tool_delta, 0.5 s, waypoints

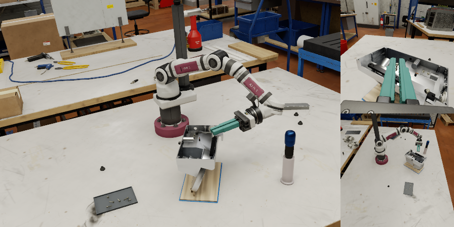R 97 604 1039, -94 13 -31, -32 0 95, 6. Camera 818, -4 45 89, 99 10 0

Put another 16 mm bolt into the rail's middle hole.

R488500501501501500494
